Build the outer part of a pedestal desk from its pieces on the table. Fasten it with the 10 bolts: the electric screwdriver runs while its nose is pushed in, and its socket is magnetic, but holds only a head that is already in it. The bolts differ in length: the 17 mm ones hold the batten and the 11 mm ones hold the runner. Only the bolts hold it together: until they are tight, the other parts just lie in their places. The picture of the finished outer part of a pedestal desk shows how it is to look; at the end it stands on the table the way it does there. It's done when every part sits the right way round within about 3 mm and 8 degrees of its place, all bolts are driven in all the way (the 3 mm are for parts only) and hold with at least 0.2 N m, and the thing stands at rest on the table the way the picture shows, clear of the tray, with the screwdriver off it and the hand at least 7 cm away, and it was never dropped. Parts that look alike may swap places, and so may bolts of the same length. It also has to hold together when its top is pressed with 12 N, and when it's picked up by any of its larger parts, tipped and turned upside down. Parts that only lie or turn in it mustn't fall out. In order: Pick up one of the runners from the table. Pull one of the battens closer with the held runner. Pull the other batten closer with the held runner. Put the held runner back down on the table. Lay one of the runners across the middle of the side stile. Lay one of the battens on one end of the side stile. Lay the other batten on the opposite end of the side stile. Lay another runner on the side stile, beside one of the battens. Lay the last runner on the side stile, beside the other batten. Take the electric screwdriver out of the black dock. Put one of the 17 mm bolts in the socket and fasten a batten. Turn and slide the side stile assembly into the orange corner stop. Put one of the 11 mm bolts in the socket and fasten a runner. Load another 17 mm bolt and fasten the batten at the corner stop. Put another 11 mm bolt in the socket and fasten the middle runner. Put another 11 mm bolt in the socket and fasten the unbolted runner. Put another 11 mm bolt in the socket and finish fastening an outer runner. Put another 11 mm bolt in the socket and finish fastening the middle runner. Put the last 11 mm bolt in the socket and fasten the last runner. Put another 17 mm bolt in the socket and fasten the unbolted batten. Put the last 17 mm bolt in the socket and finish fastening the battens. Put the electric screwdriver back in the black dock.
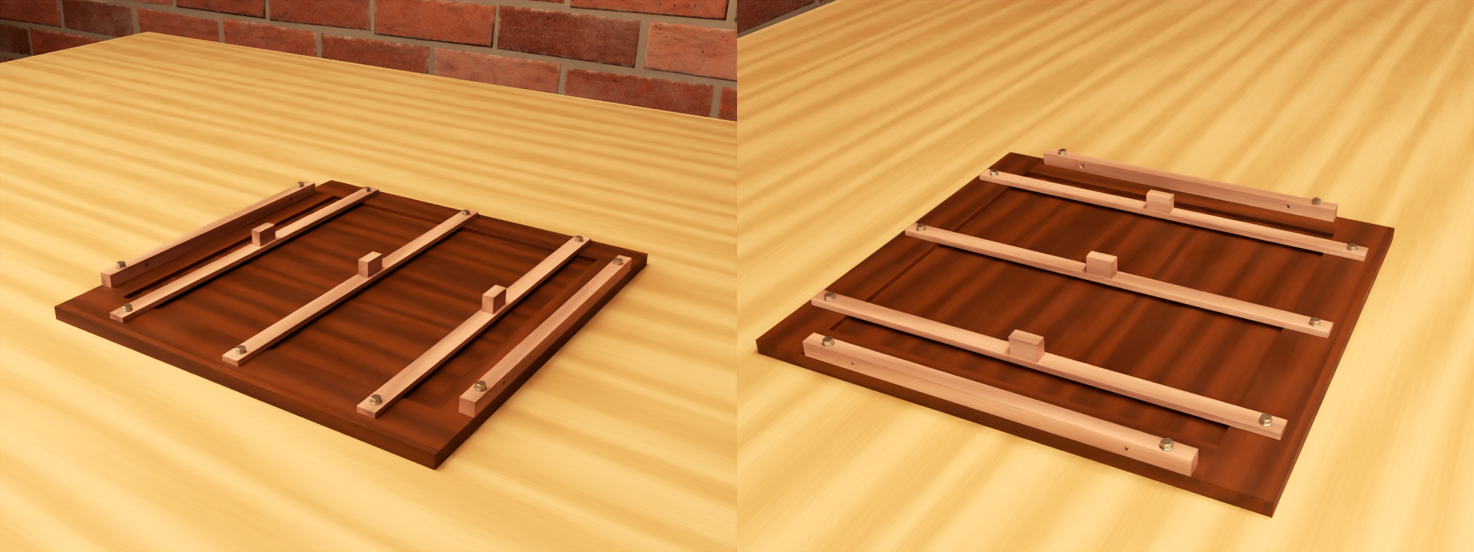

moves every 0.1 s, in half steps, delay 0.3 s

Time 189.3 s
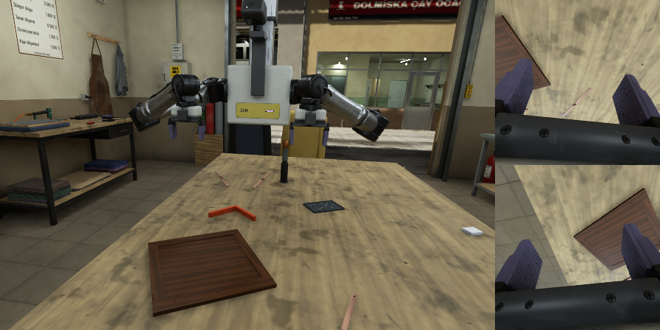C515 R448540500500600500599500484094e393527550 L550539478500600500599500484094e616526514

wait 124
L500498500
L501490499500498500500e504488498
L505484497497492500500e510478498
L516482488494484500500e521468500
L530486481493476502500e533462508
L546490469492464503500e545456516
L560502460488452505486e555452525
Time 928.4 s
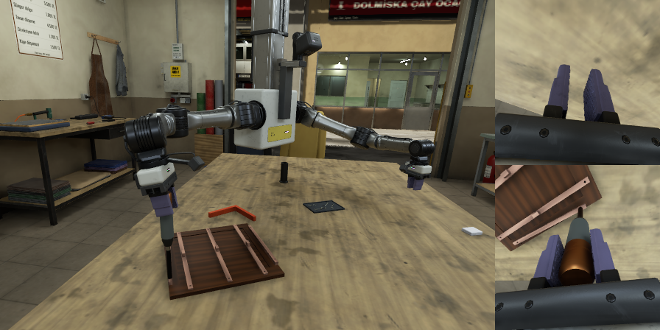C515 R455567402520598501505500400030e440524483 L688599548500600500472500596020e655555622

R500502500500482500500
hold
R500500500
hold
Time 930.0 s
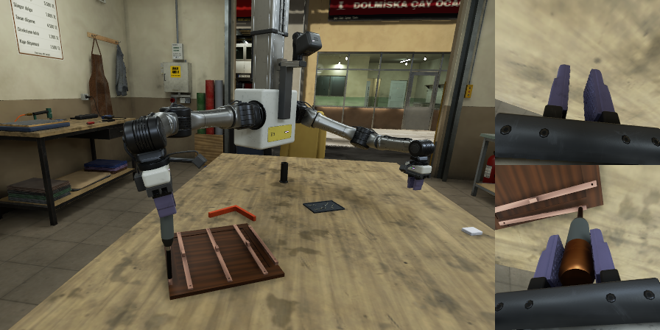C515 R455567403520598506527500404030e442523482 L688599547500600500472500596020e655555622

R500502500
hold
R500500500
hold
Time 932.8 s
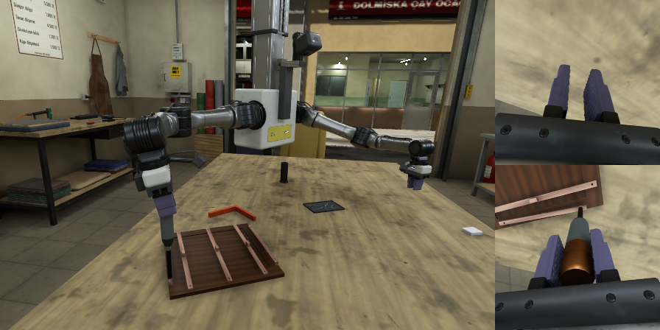C515 R455567403520598506527500404030e442523482 L688599548500600500472500596020e655555622

hold
R500502500
hold
R500500500
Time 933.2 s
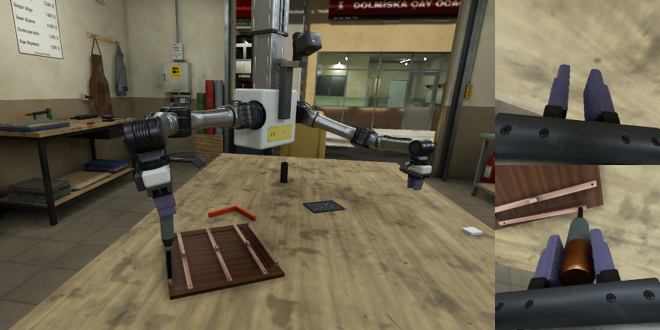C515 R455567403520598506527500404030e442523482 L688599548500600500472500596020e655555622

hold
R500502500
hold
hold
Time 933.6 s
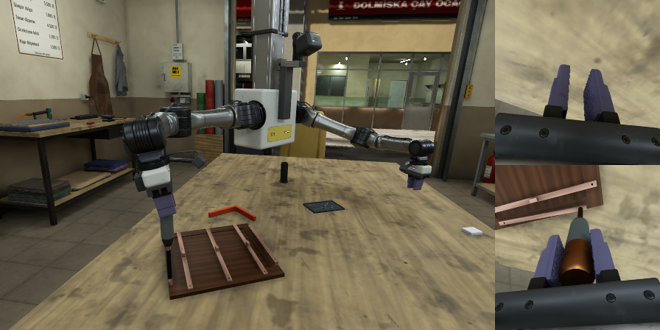C515 R455567403520598506527500404030e442523482 L688599548500600500472500596020e655555622

hold
hold
R500500500
hold
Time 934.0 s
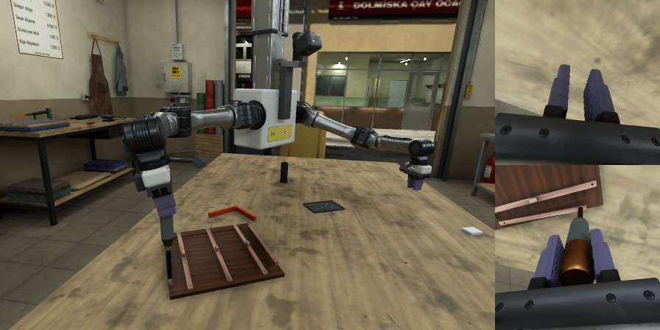C515 R455567403520598506527500404030e442523482 L688599547500600500472500596020e655555622

hold
R500502500
hold
hold
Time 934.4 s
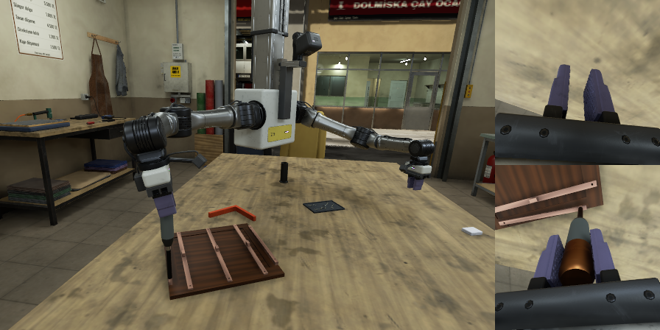C515 R455567403520598506527500404030e442523482 L688599548500600500472500596020e655555622

R500500500
hold
R500502500
hold
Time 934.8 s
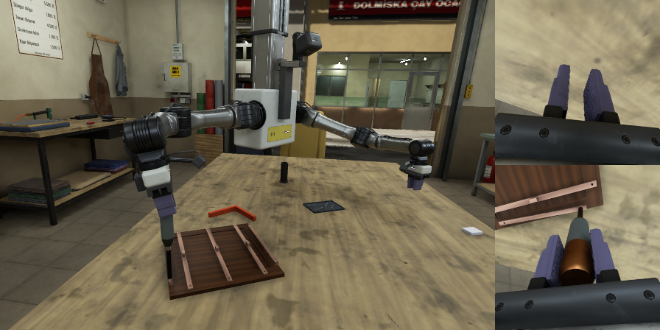C515 R455567403520598506527500404030e442523482 L688599547500600500472500596020e655555622

R500500500
hold
R500502500
hold
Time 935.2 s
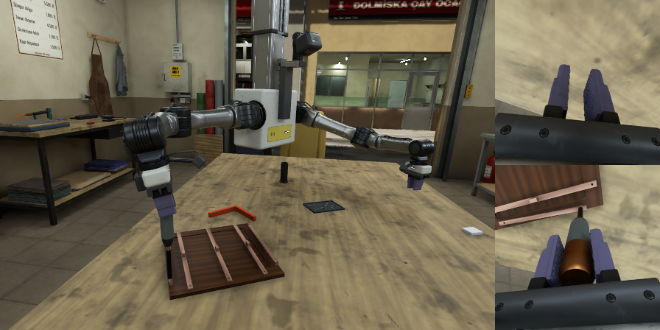C515 R455567403520598506527500404030e442523482 L688599547500600500472500596020e655555622

hold
hold
hold
R500500500
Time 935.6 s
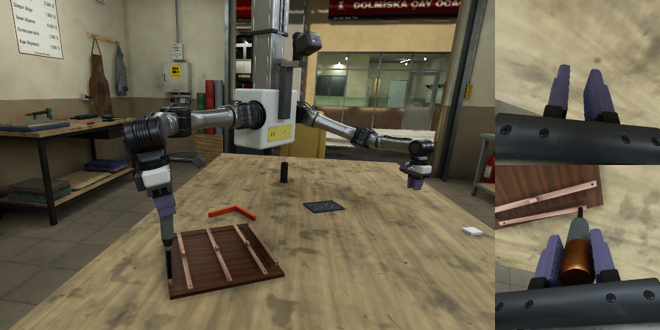C515 R455567403520598506527500404030e442523482 L688599547500600500472500596020e655555622

hold
R500502500
hold
R500500500
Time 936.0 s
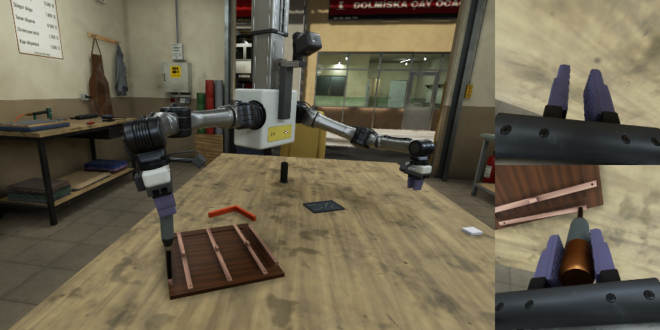C515 R455567403520598506527500404030e442523482 L688599548500600500472500596020e655555622

hold
R500502500
R500502500500498500500
R500502500499488501500
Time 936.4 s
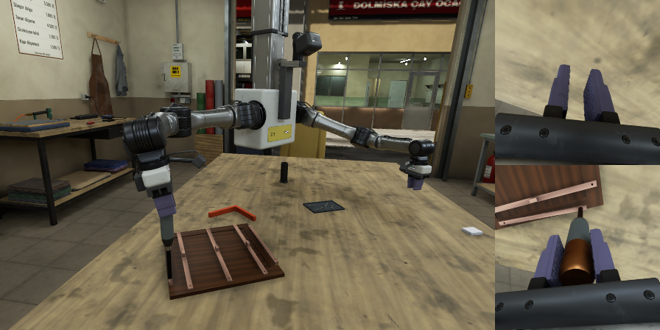C515 R455567403520598506527500404030e442523482 L688599548500600500472500596020e655555622

R501502501499476501500
R499502501500460500500
R499502501500446500500
R499502501500430500500
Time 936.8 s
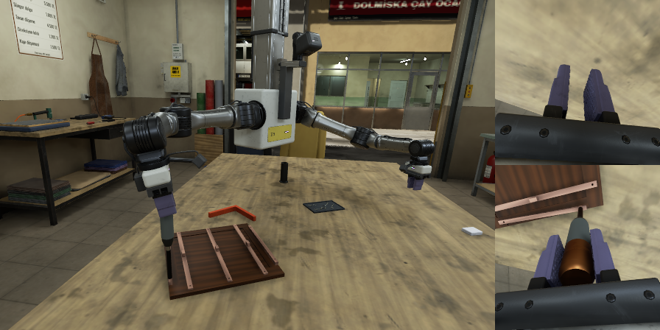C515 R455567403519598507532500405030e443523481 L688599548500600500472500596020e655555622

R497502503499418501500
R497502503499412501500
R497502503500412500500
R497502500500412500500
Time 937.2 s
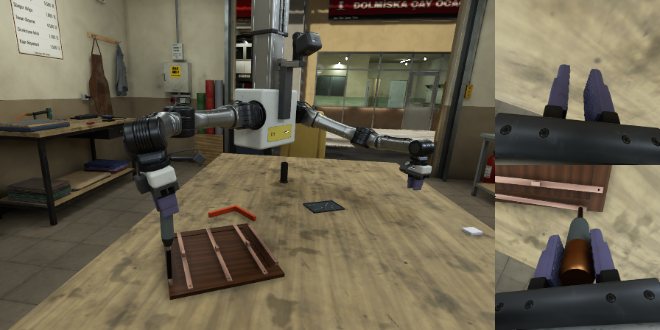C515 R455567403515598514568500426030e448523478 L688599548500600500472500596020e655555622

R497502500500412500500
R497502500500410500500
R497502500500410500500
R496502499500412500500
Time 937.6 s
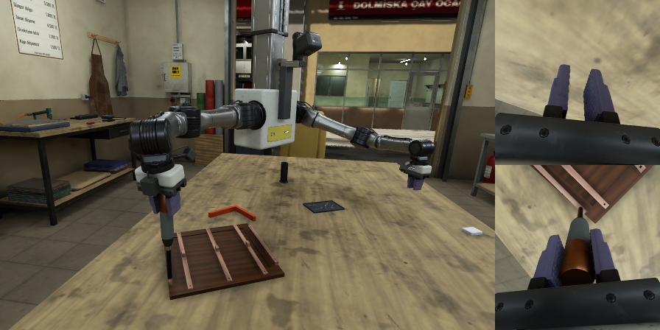C515 R454567404504598520598500480030e452522476 L688599547500600500472500596020e655555622

R496502499500412500500
R496502499500410500500
R496502499500410500500
R497502497500412500500
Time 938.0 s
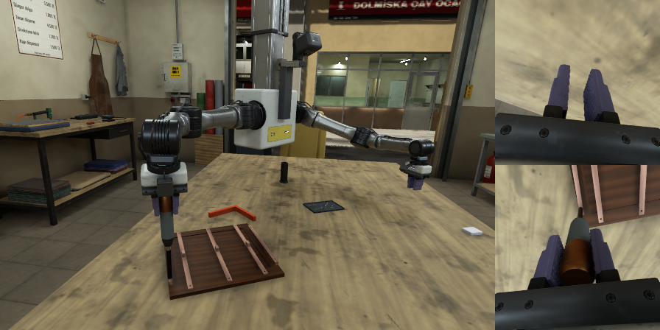C515 R453567404491598519590500543030e451523477 L688599547500600500472500596020e655555622

R497502497500412500500
R497502497500412500500
R499502499500412500500
R500502497500412500500
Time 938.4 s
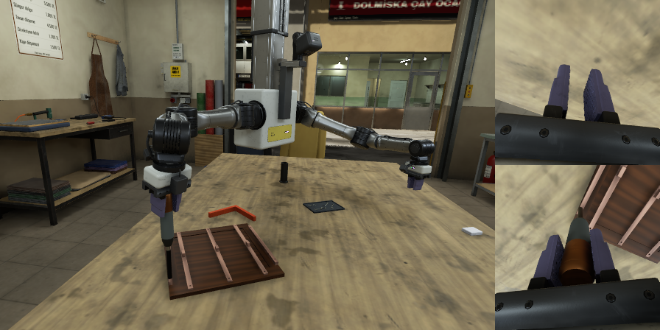C515 R453567403482598510547500588030e446523479 L688599547500600500472500596020e655555622

R500502497500414500500
R500502497500424500500
R501502499500436500500
R500502500500452500500
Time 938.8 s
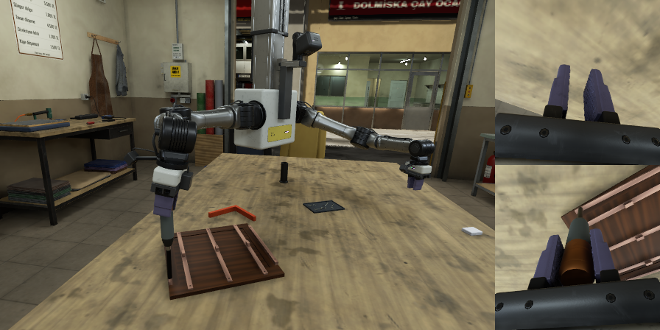C515 R452567402480598497486500599030e440524483 L688599548500600500472500596020e655555622

R500502500500466500500
R500502500500482500500
hold
hold
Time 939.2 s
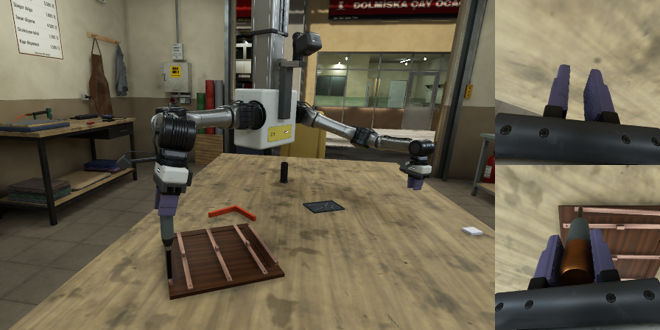C515 R452567402483598489447500585030e437524485 L688599547500600500472500596020e655555622

hold
hold
hold
hold
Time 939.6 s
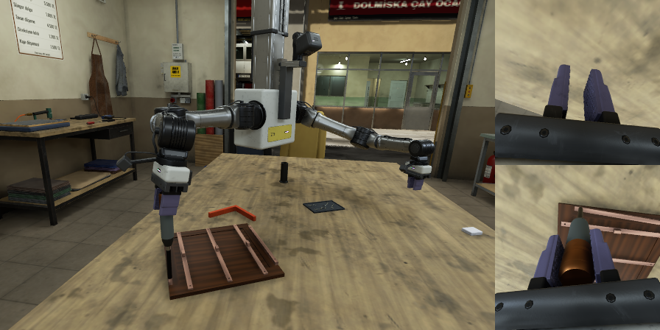C515 R452567402484598488442500582030e437524486 L688599547500600500472500596020e655555622

hold
hold
hold
hold
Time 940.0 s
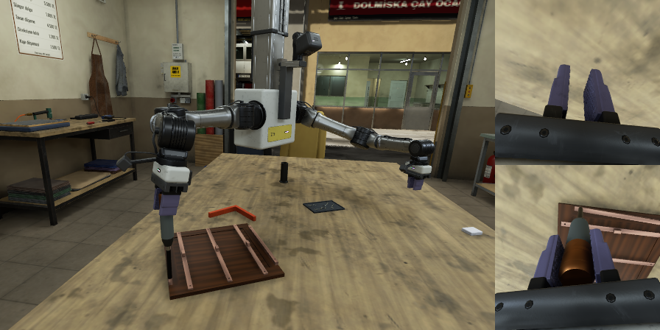C515 R452567402484598488442500582030e437524486 L688599547500600500472500596020e655555622

hold
hold
hold
hold
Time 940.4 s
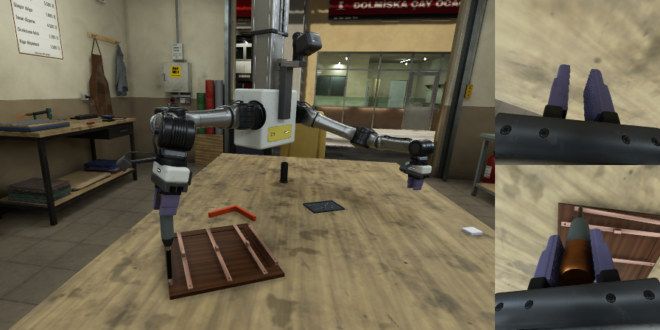C515 R452567402484598488442500582030e437524486 L688599547500600500472500596020e655555622

hold
hold
hold
hold
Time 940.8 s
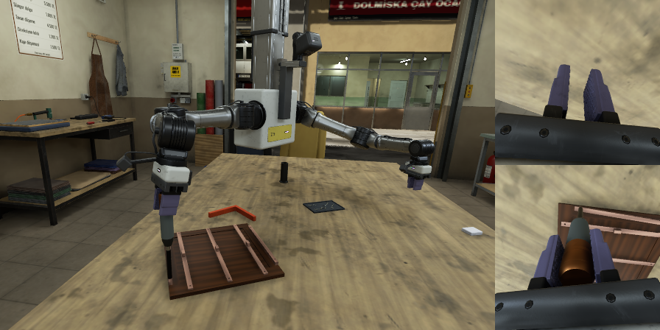C515 R452567402484598488442500582030e437524486 L688599547500600500472500596020e655555622

hold
hold
hold
hold
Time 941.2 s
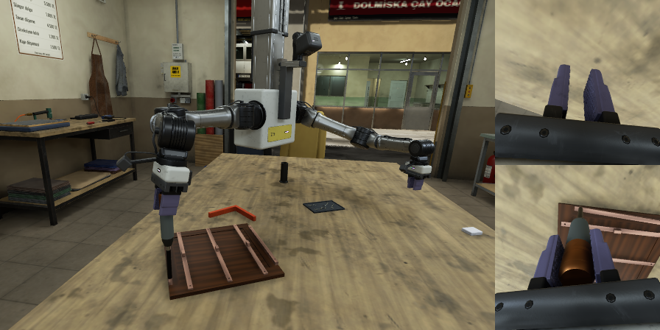C515 R452567402484598488442500582030e437524486 L688599547500600500472500596020e655555622

hold
hold
hold
hold
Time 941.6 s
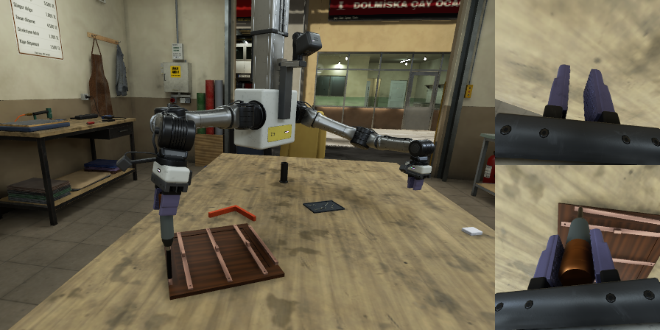C515 R452567402484598488442500582030e437524486 L688599547500600500472500596020e655555622

hold
hold
hold
hold
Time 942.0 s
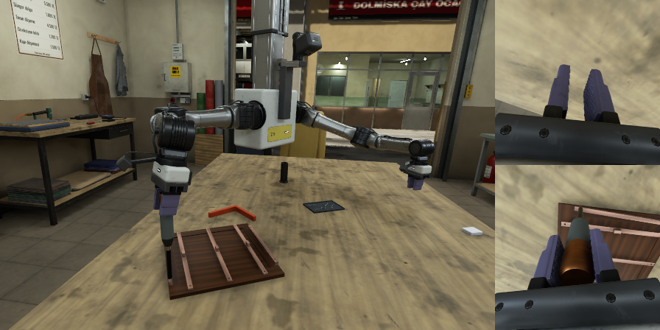C515 R452567402484598488442500582030e437524486 L688599547500600500472500596020e655555622

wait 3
R497502503499500499500
R491502510494500495500
R480502528484500488500
R471502541473500482500
R466506547470500479500
R467510546470500479500
R469512544473500479500
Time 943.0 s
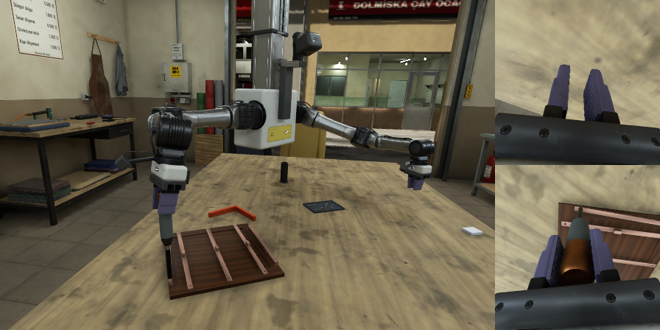C515 R450567405489597480443510581030e427524495 L688599547500600500472500596020e655555622

R470516543473500479500e446526585
R470520543472500480500
R475516537478500483500
R484500521490500491500
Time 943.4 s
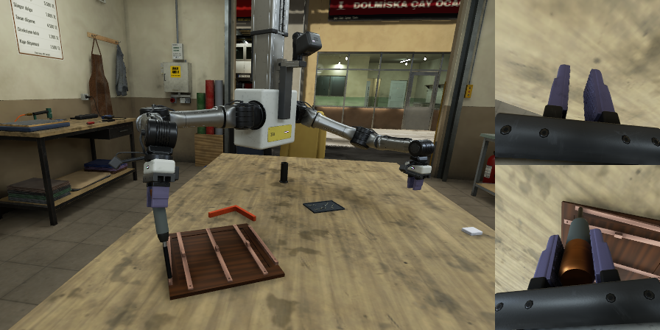C515 R443570415504591459446536576030e413527513 L688599548500600500472500596020e655555622

R495486503
R500484494
R500492497499500499500
hold
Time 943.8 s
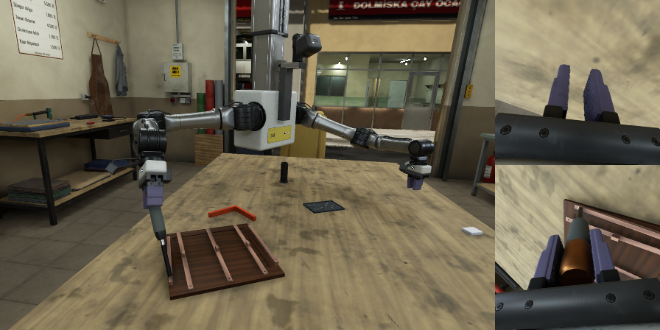C515 R439572421513585448450551571030e408531523 L688599548500600500472500596020e655555622

hold
hold
hold
hold
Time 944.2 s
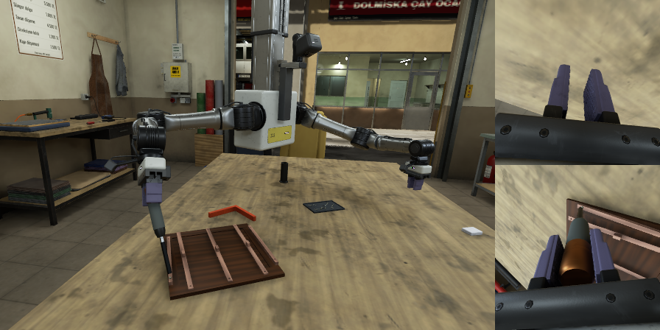C515 R439571421513584448451551570030e408531523 L688599548500600500472500596020e655555622

R500498500
R500490500
R503480500
R513470503500498503500
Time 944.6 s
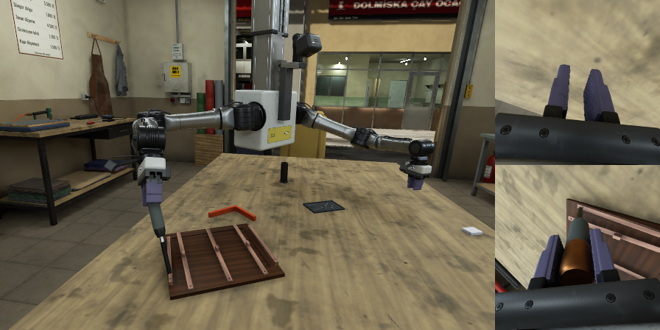C515 R439570421513584448451551570030e408531523 L688599548500600500472500596020e655555622

R527464505
R548466513503498503500
R566470519503498503500
R585480525503498505500e510492480
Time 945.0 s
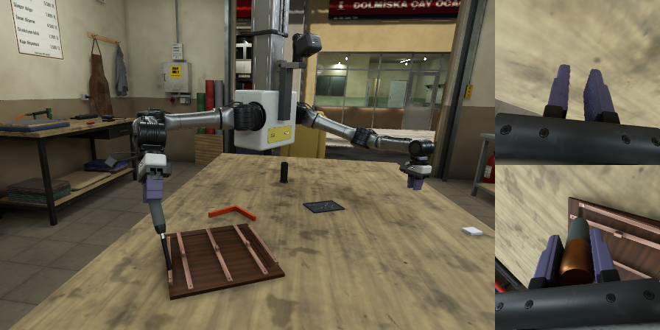C515 R441566421512585448449550570030e409529522 L688599548500600500472500596020e655555622

R598488531503498505500
R604492533504496504500
R601496536506496505500e520496462
R597494538506496505500
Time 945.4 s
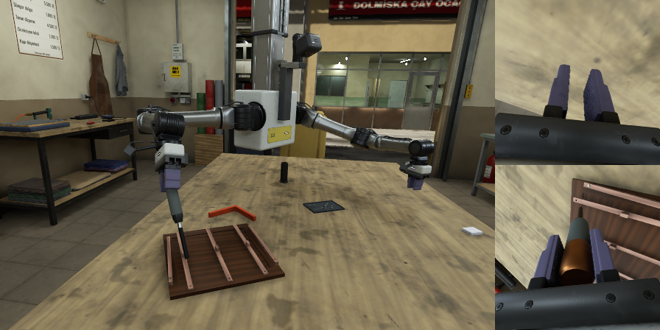C515 R455561426510586450447547571030e410526518 L688599548500600500472500596020e655554622

R596492540504496504500
R596494542504496504500
R595496544506496505500e535500448
R594496548506496505500
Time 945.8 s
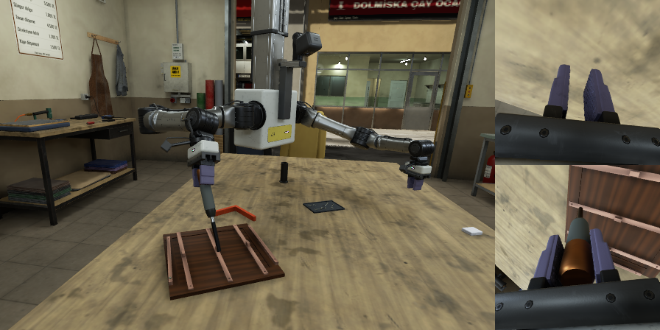C515 R476560433508588454444542571030e415525510 L688599548500600500472500596020e655555622

R595496552506496505500
R593494555506496505500
R588494557506496505500
R586494560506496505500
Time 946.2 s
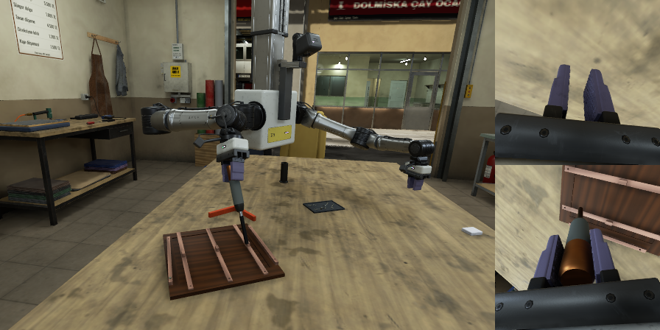C515 R496559443505590458440537571030e423524499 L688599548500600500472500596020e655555622

R586496563506496505500
R585496567506496505500
R582494573506496505500
R580494576506496505500
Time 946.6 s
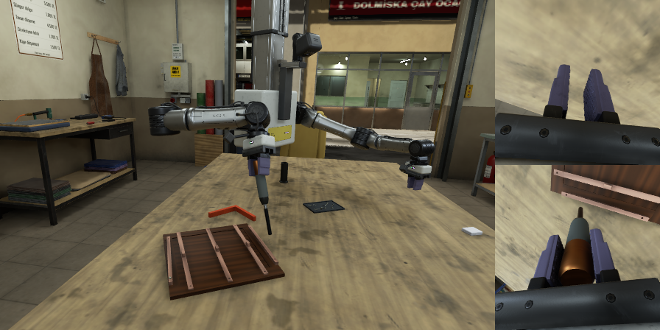C515 R514559455502592462437531571030e435524487 L688599548500600500472500596020e655555622

R576494578506496505500
R573494581506496505500e601494453
R570494584506496505500 Le500502500
R567494584507496504500e611488465
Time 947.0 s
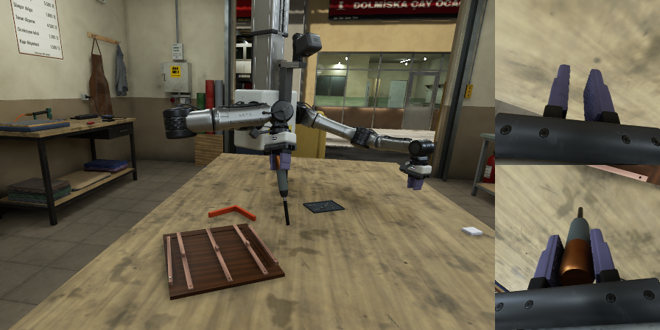C515 R531558470499594465434526570030e453524475 L688599548500600500472500596020e655555622

R566496585507496504500 Le501506501
R563494588507496504500e616470480
R561500591507496507500e618452490
R557492593506496505500e618432500
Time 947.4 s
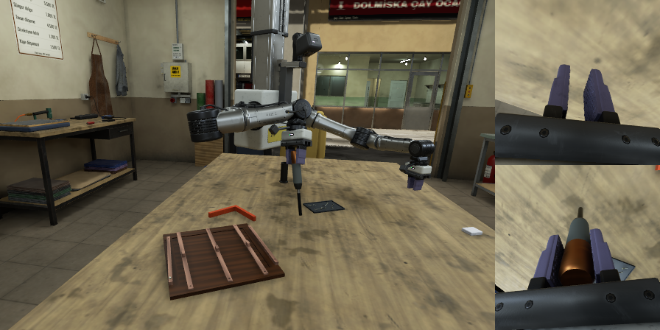C515 R545556487497595469431520570030e476523467 L688598548500600500472500596020e655554622

R552496592506496505500e615440509
R550492595507496504500
R548496596507498504500e616468523
R547496598507498504500
